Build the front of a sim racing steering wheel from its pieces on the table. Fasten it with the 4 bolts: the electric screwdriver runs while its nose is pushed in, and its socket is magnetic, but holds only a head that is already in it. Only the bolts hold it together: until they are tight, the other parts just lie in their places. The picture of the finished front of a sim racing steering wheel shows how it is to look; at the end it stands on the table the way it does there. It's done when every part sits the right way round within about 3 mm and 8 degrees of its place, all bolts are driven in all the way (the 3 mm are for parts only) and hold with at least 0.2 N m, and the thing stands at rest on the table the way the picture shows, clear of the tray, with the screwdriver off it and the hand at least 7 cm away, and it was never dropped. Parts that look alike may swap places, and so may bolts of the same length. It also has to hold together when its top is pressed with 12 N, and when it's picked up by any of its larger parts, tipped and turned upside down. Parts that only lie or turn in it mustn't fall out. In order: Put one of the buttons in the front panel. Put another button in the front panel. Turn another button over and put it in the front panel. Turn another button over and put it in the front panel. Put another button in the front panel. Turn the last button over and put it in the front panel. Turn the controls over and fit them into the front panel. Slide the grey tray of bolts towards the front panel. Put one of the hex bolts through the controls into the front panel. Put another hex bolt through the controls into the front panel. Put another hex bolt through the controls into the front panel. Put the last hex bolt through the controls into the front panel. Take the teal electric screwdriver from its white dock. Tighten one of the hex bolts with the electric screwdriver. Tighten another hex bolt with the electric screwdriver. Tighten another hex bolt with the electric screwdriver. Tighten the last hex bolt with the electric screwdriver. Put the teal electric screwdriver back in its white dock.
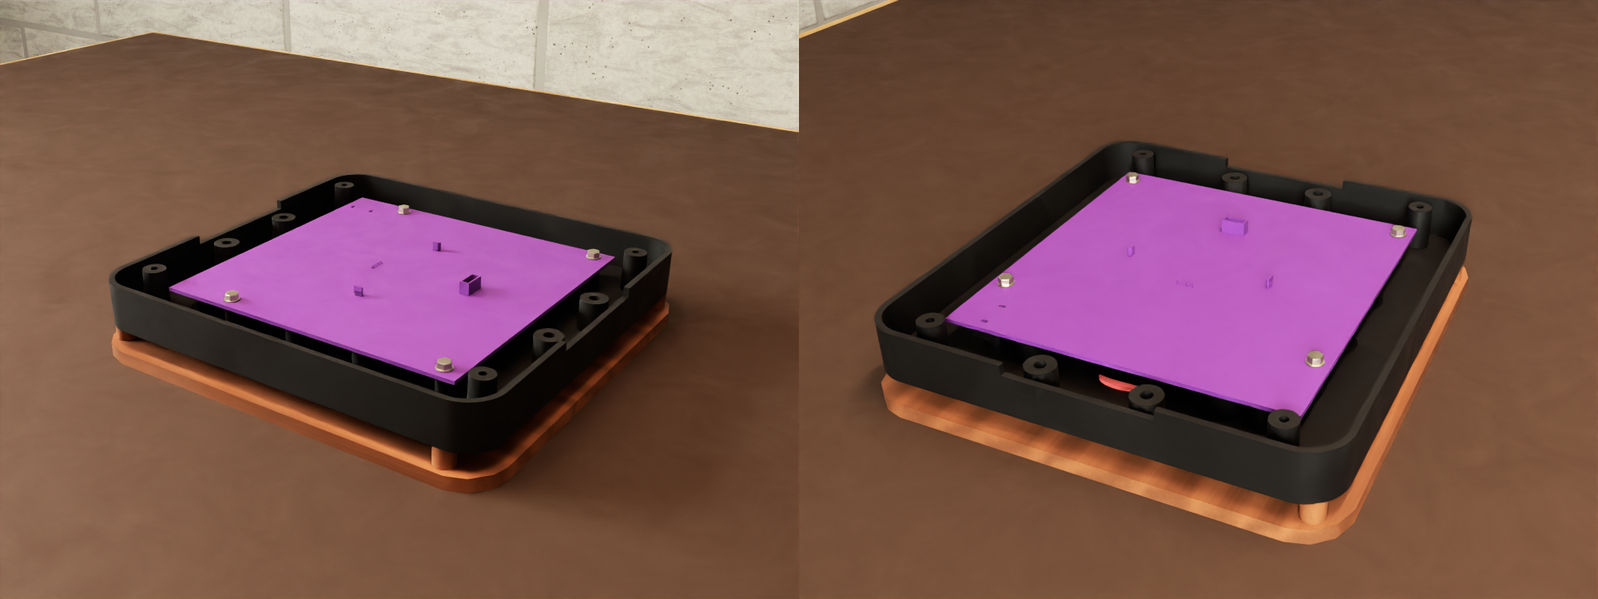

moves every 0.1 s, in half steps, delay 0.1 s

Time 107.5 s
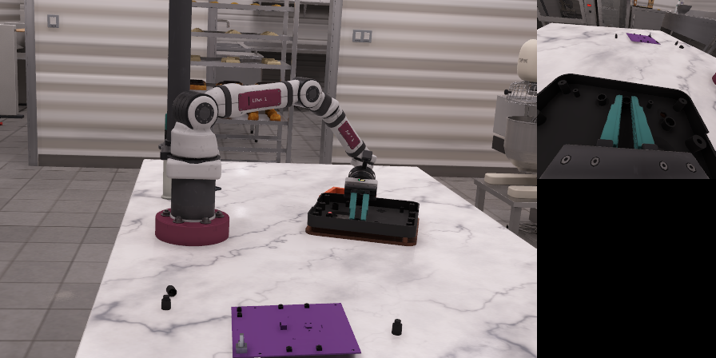C513 R559615656486542410401499515015

hold
R500502500
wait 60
R500500500500500500515
R500500500500500500507
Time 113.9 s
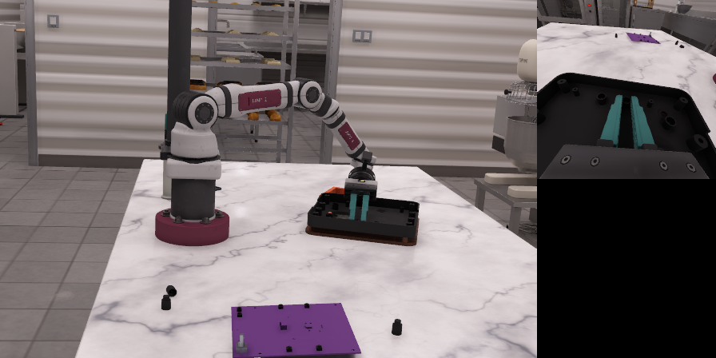C513 R559615656486542410401499515015

hold
hold
R500498500
R500486500
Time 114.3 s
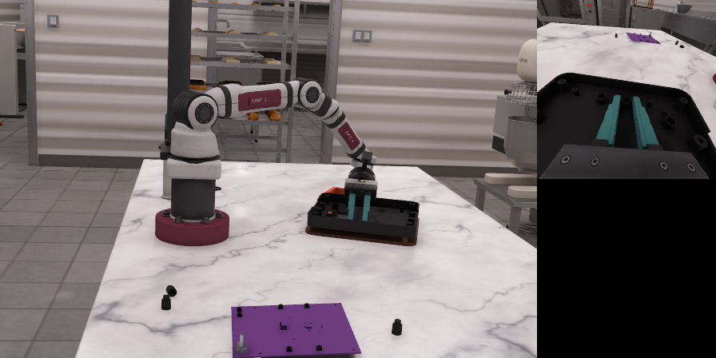C513 R559615656486542410401499515022

R500476497502502499500
R501472487507506500500
R500472473513510498505
R503464459521516495500
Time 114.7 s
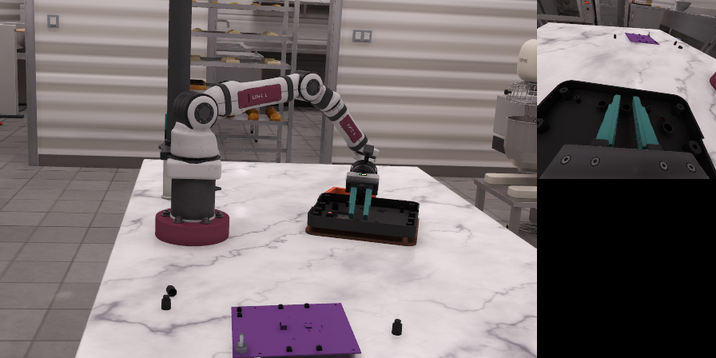C513 R559611654484545412402499518022

R505458448527520493500
R506462442530522494500
R505468441530522491500
R506478442529522489500
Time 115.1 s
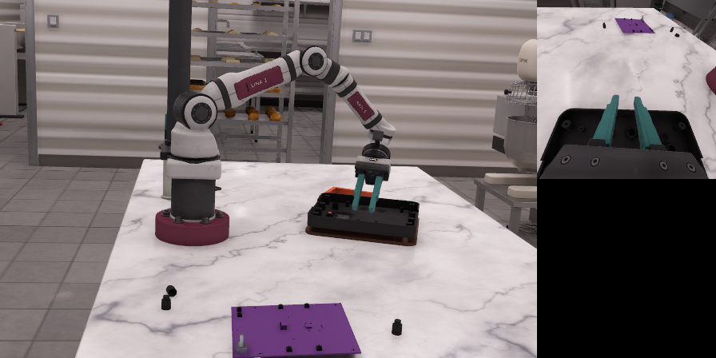C513 R559603643475562426405499531027

R509486443529522489500
R509494443528522488500
R509498440527522486500
R509500440527522486500
